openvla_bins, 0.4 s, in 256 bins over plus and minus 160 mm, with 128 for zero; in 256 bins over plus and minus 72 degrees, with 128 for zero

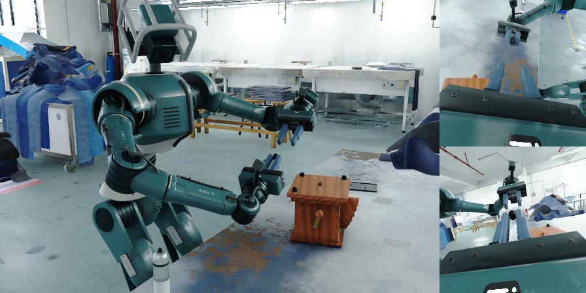R 150 37 1274, 42 -56 71, 89 9 -46, 14. L 200 -18 1370, -41 67 -62, -88 -9 47, 32. Base. Camera 623, -2 -97 -24

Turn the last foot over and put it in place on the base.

127 132 112 87 116 143 27 136 122 197 162 138 107 74 128 128 128
